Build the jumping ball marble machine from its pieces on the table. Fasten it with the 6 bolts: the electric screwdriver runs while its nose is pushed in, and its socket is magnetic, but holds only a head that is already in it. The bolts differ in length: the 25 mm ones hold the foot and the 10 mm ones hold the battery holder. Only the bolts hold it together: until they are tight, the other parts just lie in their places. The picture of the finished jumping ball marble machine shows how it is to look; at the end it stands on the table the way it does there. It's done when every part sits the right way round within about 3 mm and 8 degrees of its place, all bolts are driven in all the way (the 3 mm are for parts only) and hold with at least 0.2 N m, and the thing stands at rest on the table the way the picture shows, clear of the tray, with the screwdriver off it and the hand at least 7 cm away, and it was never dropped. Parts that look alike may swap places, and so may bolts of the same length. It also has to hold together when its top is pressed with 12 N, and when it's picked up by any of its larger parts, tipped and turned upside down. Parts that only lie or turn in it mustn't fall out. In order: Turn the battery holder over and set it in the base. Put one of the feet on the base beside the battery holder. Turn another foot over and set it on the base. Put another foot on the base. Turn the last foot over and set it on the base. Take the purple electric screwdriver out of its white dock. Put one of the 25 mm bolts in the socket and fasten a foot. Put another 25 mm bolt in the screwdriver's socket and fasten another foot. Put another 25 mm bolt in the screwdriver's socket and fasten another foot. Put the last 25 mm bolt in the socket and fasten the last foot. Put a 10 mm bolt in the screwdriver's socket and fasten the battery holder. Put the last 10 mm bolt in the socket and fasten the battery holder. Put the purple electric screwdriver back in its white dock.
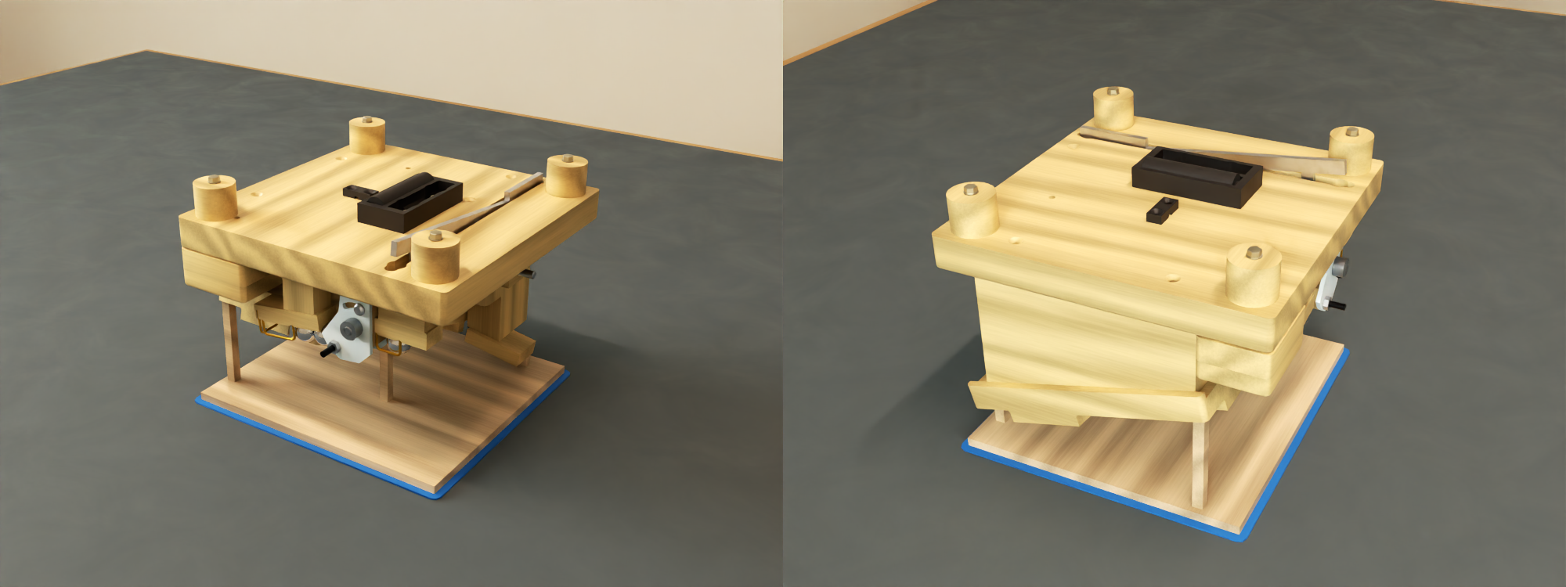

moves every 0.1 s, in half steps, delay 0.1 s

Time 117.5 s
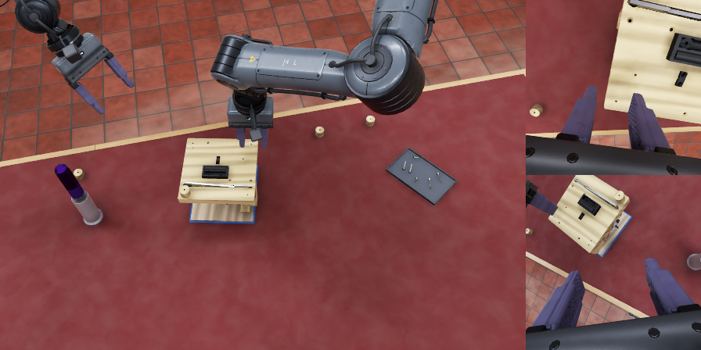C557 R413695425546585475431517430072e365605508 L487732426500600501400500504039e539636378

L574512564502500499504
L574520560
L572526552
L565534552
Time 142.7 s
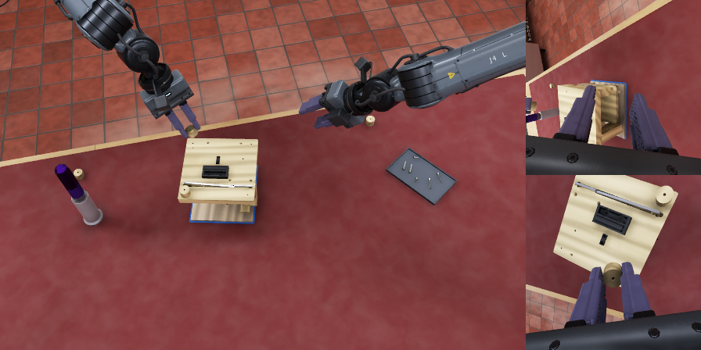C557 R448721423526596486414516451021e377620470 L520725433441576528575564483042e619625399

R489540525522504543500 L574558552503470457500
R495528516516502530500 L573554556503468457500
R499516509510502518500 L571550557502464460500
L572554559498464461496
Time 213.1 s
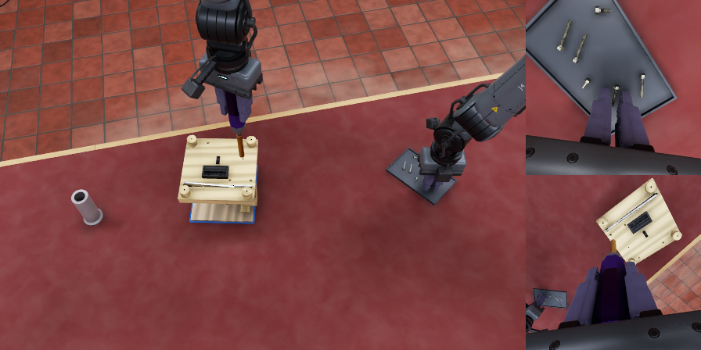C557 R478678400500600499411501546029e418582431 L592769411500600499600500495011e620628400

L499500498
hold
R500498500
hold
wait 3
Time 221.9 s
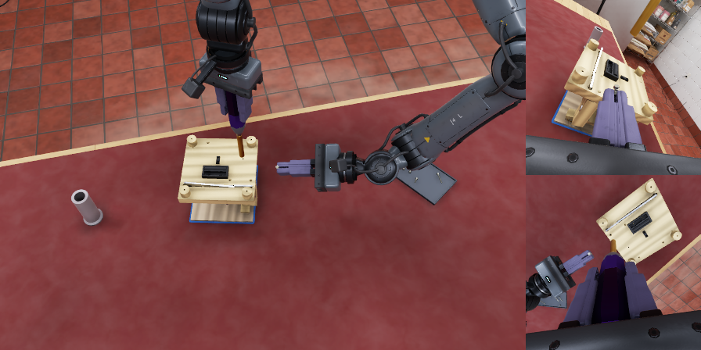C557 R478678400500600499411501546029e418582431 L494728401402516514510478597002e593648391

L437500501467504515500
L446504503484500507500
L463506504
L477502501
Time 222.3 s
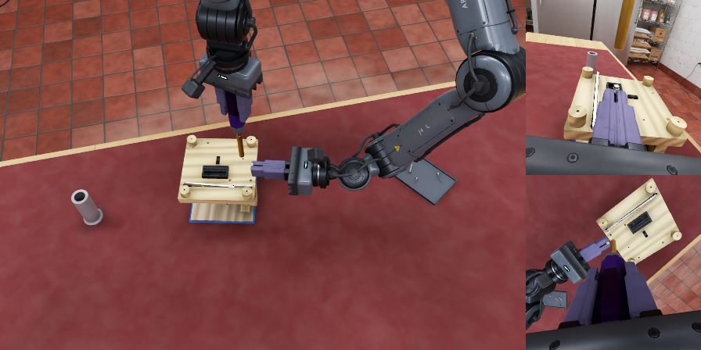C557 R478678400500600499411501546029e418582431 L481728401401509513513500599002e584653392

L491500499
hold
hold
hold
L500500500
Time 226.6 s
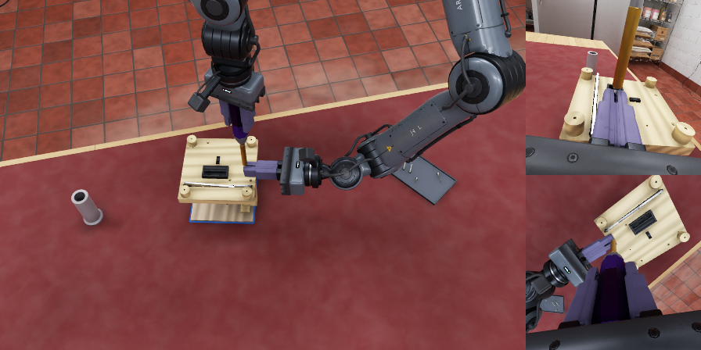C557 R479689401501600499411501546029e419589430 L479730402401510513513500599002e583653392

R496510499
R497500499
R499494498
hold
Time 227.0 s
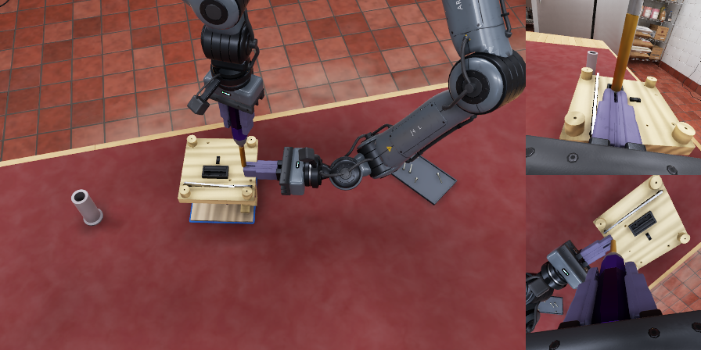C557 R478689401500600499411501546029e419589430 L479729401401509513513500599001e583653392

R500500500
hold
hold
hold
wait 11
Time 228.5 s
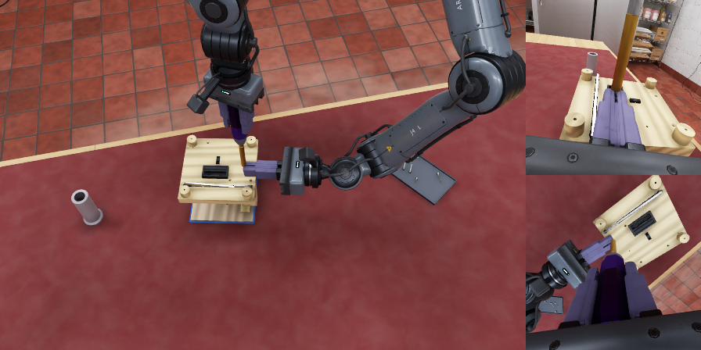C557 R478689401500600499411501546029e419589430 L479729402401509513513500599001e583654392

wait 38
L500498500500500500517
hold
hold
hold
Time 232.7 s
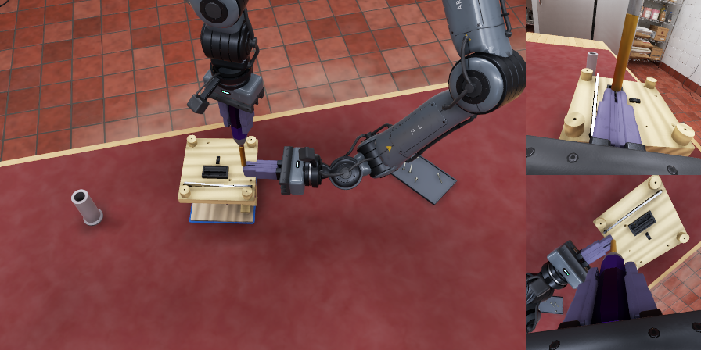C557 R478689401500600499411501546029e419589430 L479729402401509513513500599017e583653392

hold
L500502500
hold
hold
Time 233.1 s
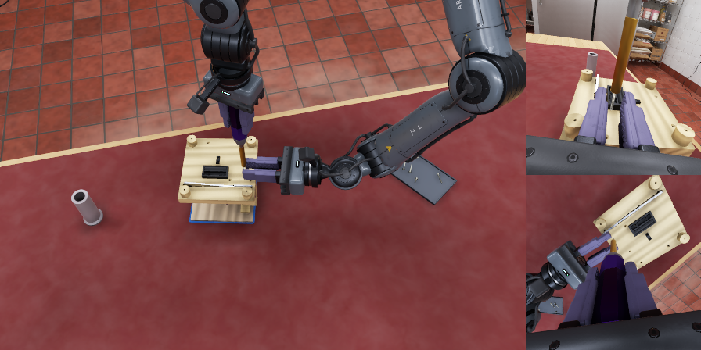C557 R478689401500600499411501546029e419589430 L479729402401509513513500599018e583653392

L502500499
L508500499
R499498498 L516498499
R501500491 L531494498508500498500e516484493
R504502480 L541490497516500493500
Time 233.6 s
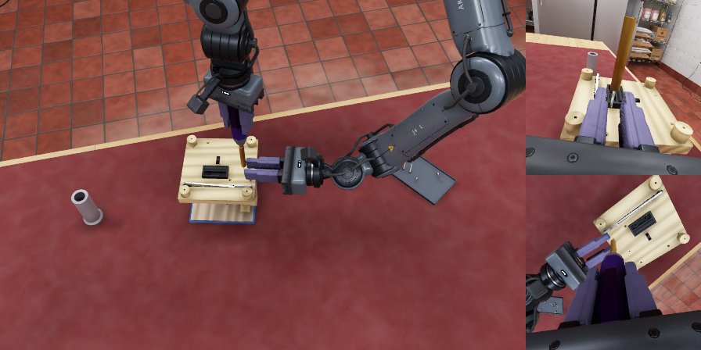C557 R478689401500600499411501546029e420589430 L482728401401510513513499599018e586652391

R508502468 L550488498533496485500
R508502461 L558488504550492479503
R506502467e523498493 L562496509567488472500
R504500473 L563504513579482466500
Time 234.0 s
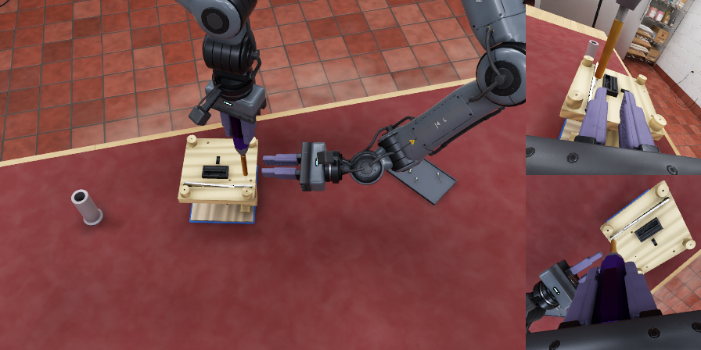C557 R480690394500600499411501546029e424590428 L493726402403518513507468594018e597642390

L565510512582476463500
R501500497 L567516512582474463503
L568520509581468465495
L566520508581464463500e540464512
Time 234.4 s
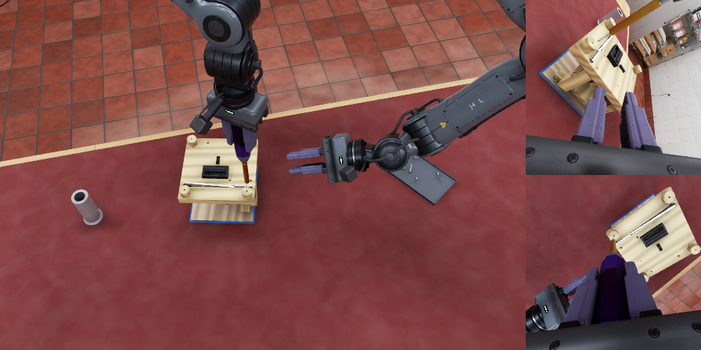C557 R480690392500600499411501546029e425590428 L510728405409539513471418549021e609633393

L568520509579460464500
L568520507575454465504
L571524511572450464500
L569526511570448464500
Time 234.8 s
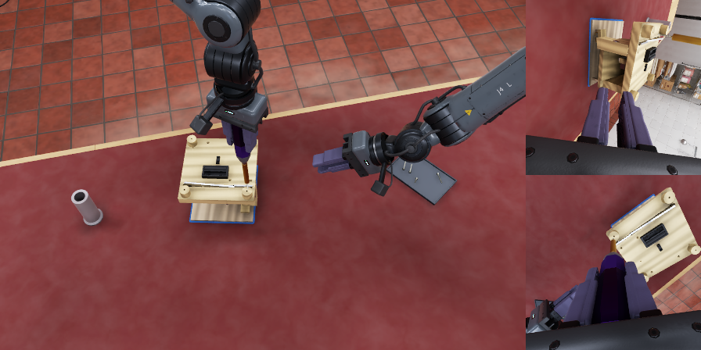C557 R480690392500600499411501546029e425590428 L523732407417555512444417492015e618626397

L570526507569444465500
L571526506564440464500
L570526509560436466500
L571526511558432466500
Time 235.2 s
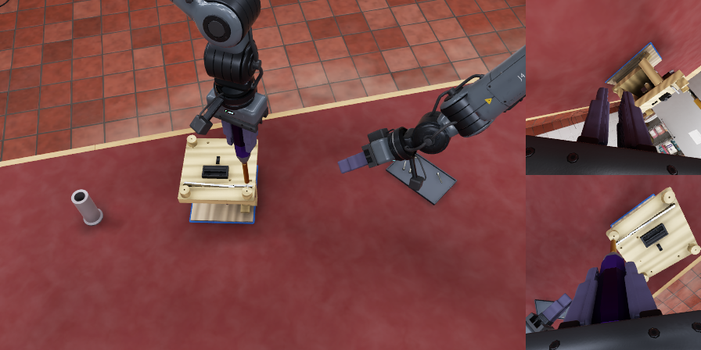C557 R480690392500600499411501546029e425590428 L538738408429570510444453432015e623621401

L569524511555430467500
L571522511552428466503
L571520511548424467500
L573518510543420469500
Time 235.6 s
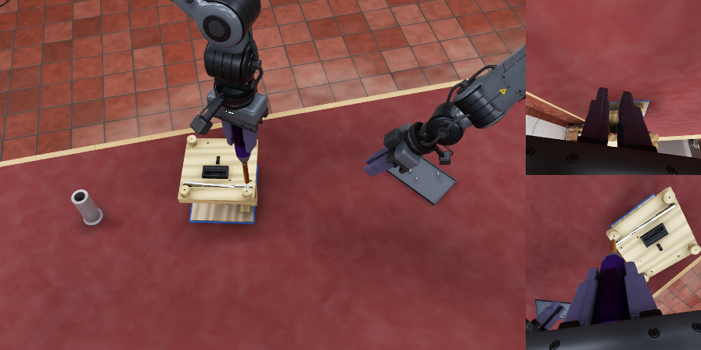C557 R480690392500600499411501546029e425590428 L553743409445583507485498401015e627617404

L575518511538418469500
L573520512536418467495
L573520510532416469500
L573520510526414470500e502494499
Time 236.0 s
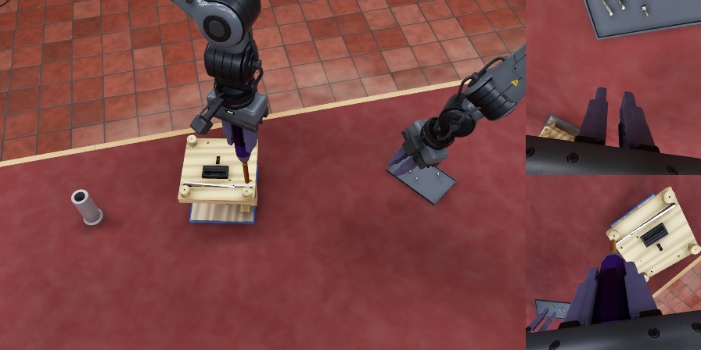C557 R480690392500600499411501546029e425590428 L570748411463593504548522415018e629614407

L573518510522412472500
L571516511518410471500
L574518514512412471500
L570520509508416474500
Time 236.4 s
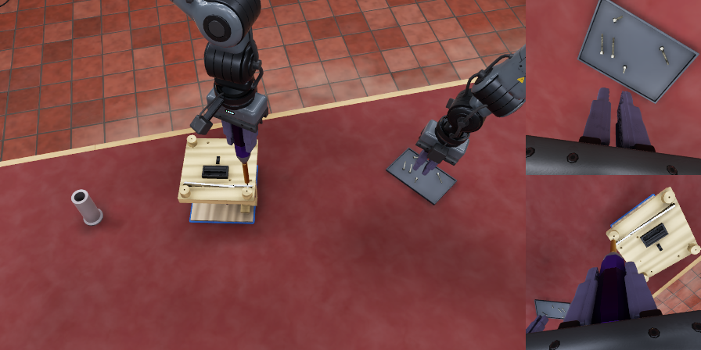C557 R480690392500600499411501546029e425590428 L587752414484599501593516468013e629614407

L557522507504428480500
L541524503501444483500
L524520503501464489500
L513512500500482494500
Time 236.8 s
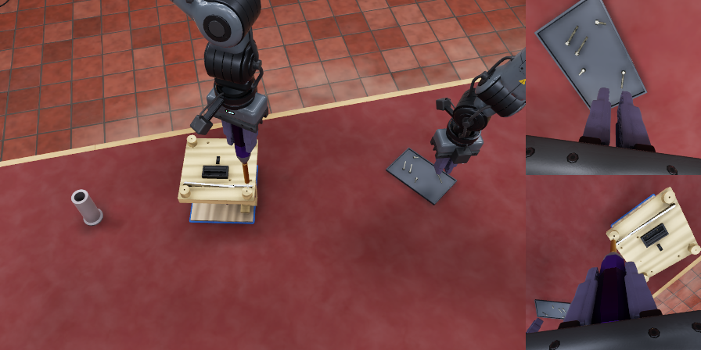C557 R480690392500600499411501546029e425590428 L599757415498600499599502517013e628617407

hold
L500502500
hold
hold
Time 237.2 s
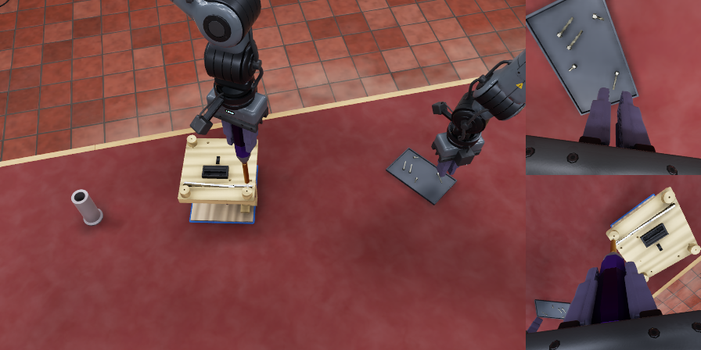C557 R480690392500600499411501546029e425590428 L600758415500600499598500521013e628618407

hold
hold
hold
hold
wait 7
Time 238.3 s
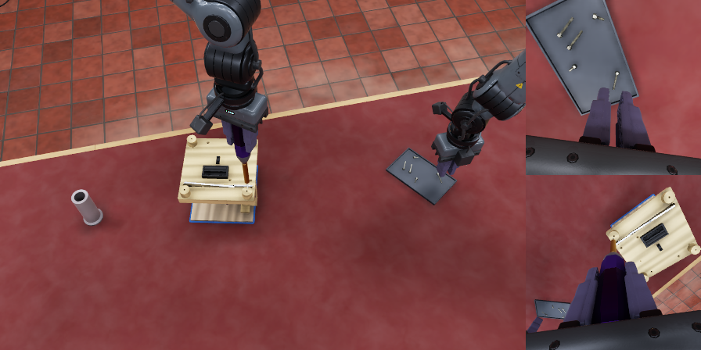C557 R480690392500600499411501546029e425590428 L600758415500600499598500521013e628618407

R497500499
R495506497
R495510497
R497510499
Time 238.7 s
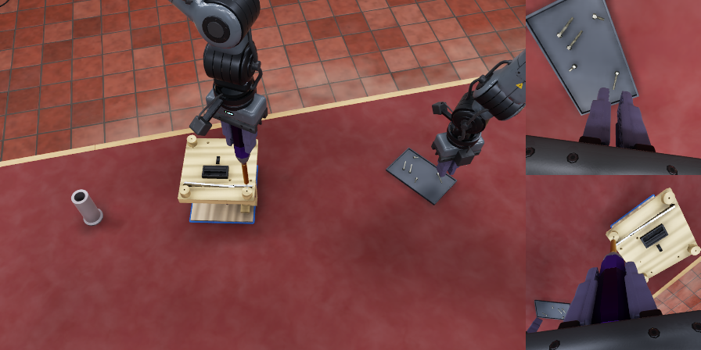C557 R479692391500600499411501546029e425591428 L600758415500600499598500521013e628618407

R497508499
R500504500
R500500500
hold
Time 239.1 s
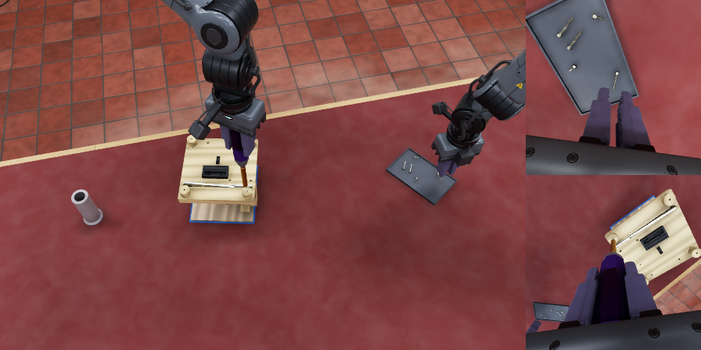C557 R479693391500600499411501546029e425592428 L600758415500600499598500521013e628618407

hold
R500500500
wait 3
R501498502
R501494502
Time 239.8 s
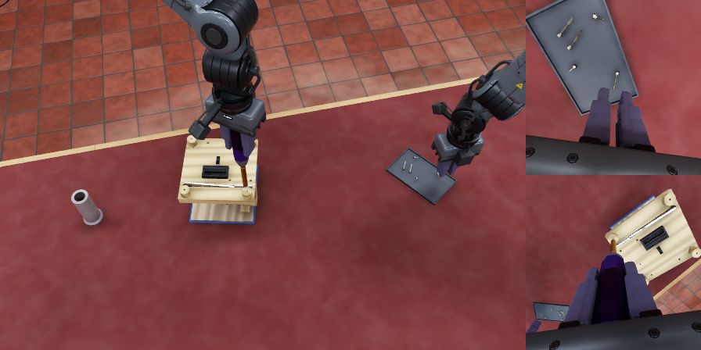C557 R479693391500600499411501546029e425592428 L600758415500600499598500521013e628618407

R500492500
hold
R500498500
R500502500
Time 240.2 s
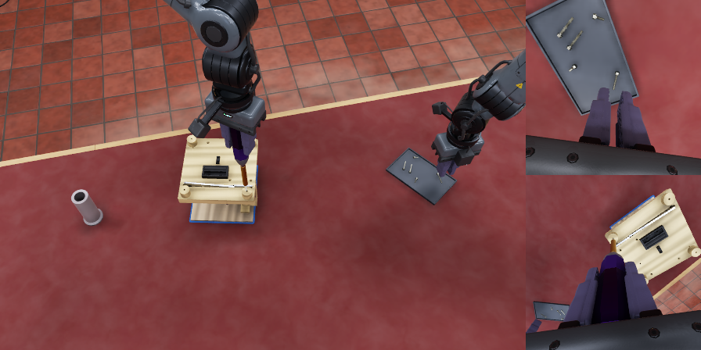C557 R479692391500600499411501546029e425591428 L600758415500600499598500521013e628618407

R500504500
hold
R499500498
hold
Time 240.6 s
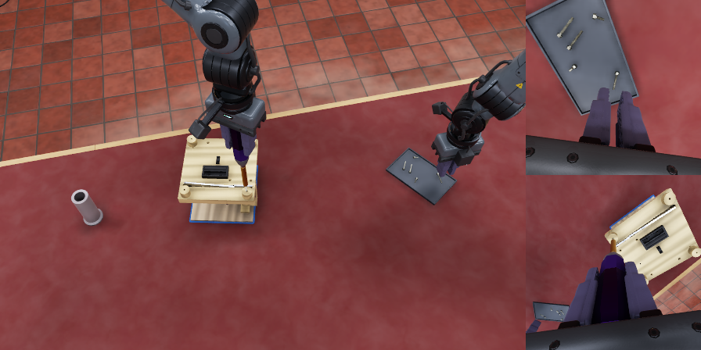C557 R479693391500600499411501546029e425592428 L600758415500600499598500521013e628618407

R500500500
hold
hold
hold
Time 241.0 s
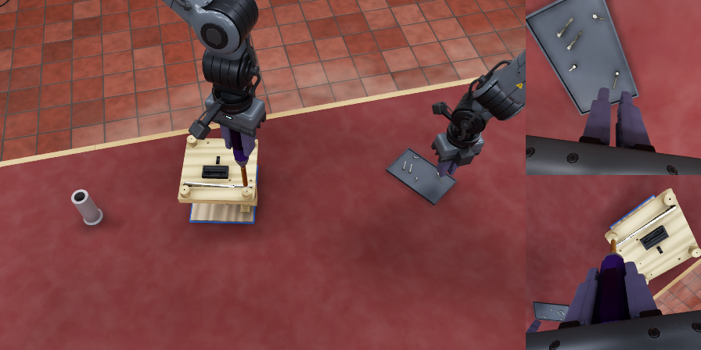C557 R479693391500600499411501546029e425592428 L600758415500600499598500521013e628618407

R500498500
R502494499
R502490499
R500488500
R498488501
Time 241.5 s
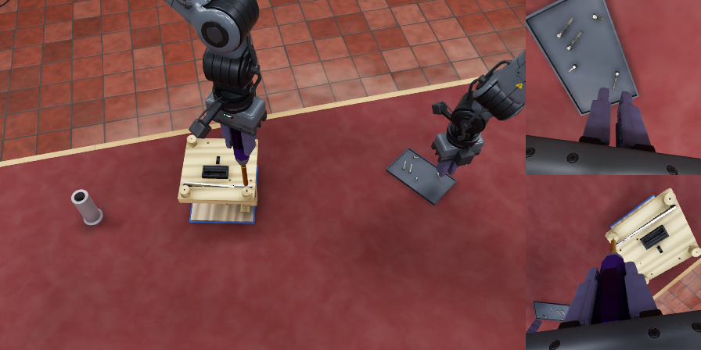C557 R479691391500600499411501546029e425591428 L600758415500600499598500521013e628618407

hold
hold
hold
hold
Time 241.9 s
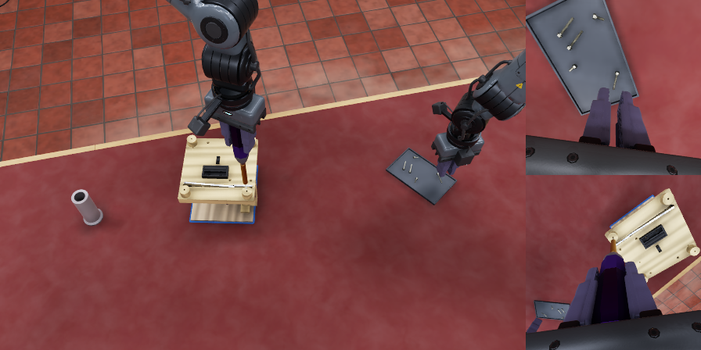C557 R479691391500600499411501546029e425590428 L600758415500600499598500521013e628618407

hold
hold
hold
hold
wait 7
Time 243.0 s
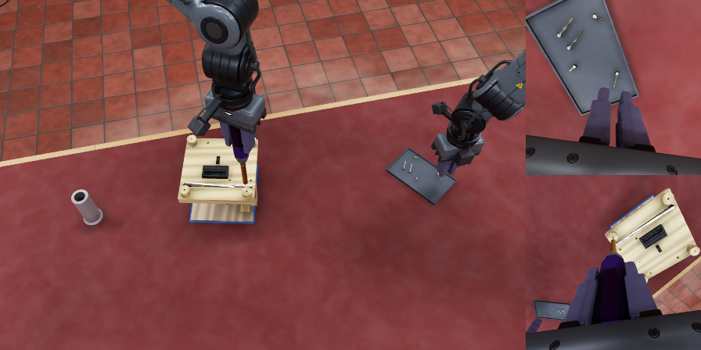C557 R479691391500600499411501546029e425591428 L600758415500600499598500521013e628618407

R499500498
R499504498
R502508499
R503508501
R500506500
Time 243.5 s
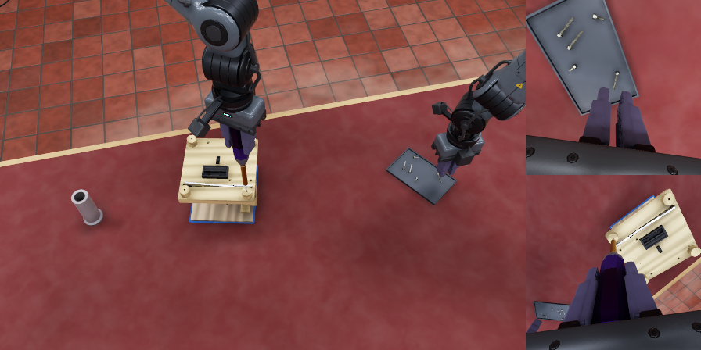C557 R480692391500600499411501546029e425592428 L600758415500600499598500521013e628618407

R498504501
R500502500
hold
hold
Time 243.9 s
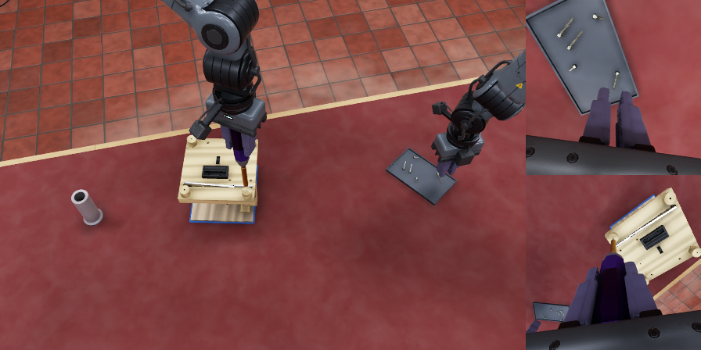C557 R480693391500600499411501546029e425592428 L600758415500600499598500521013e628618407

hold
hold
hold
hold
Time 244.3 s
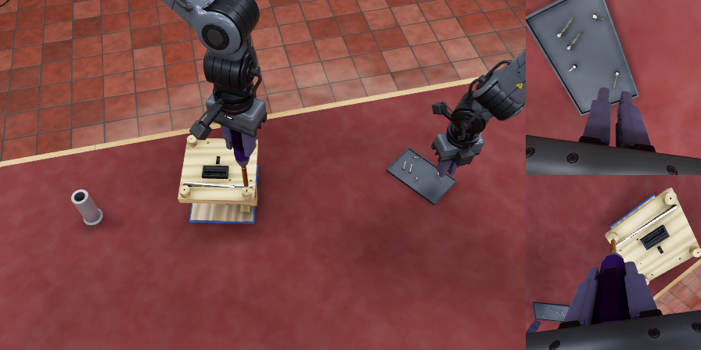C557 R480693391500600499411501546029e425592428 L600758415500600499598500521013e628618407

hold
hold
hold
hold
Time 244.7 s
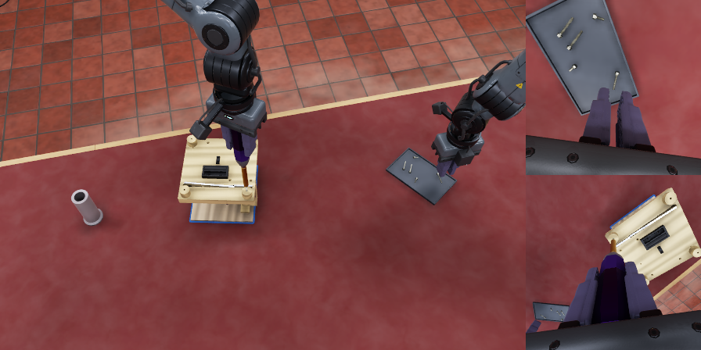C557 R480693391500600499411501546029e425592428 L600758415500600499598500521013e628618407

hold
hold
R500504500
R501508502
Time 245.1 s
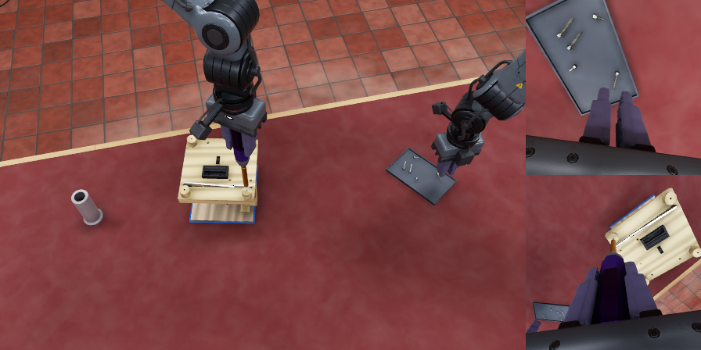C557 R479694391500600499411501546029e425592428 L600758415500600499598500521013e628618407

R501510502
R500508500
R500508500
R500508500
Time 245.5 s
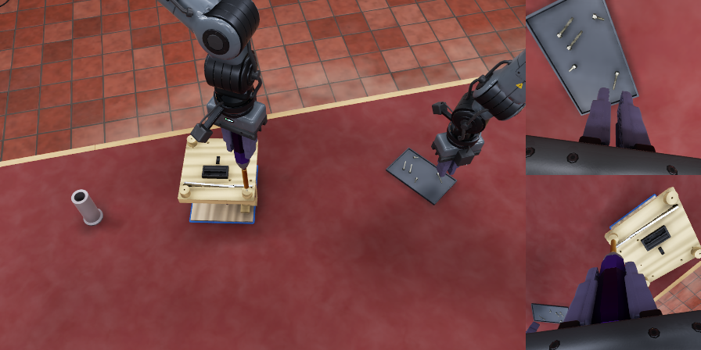C557 R480696392500600499411501546029e425594427 L600758415500600499598500521013e628618407

R500506500
R500502500
R500500500
hold
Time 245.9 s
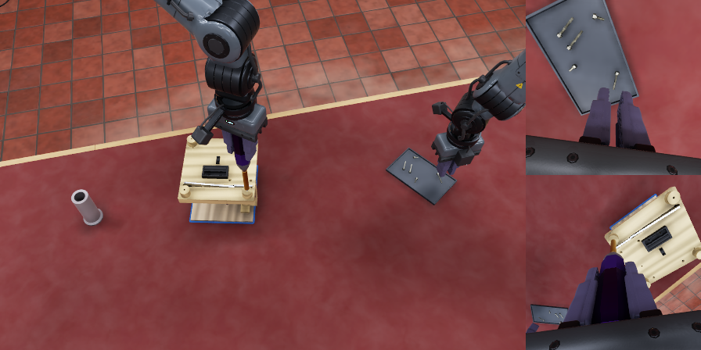C557 R480697392500600499411501546029e426595427 L600758415500600499598500521013e628618407

hold
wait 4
R499500498
R499502498
hold
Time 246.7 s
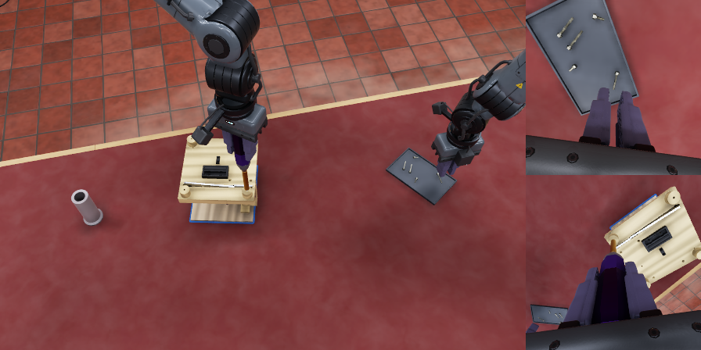C557 R480697392500600499411501546029e426595427 L600758415500600499598500521013e628618407

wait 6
R500502500
R498506501
R499508503
R501510502
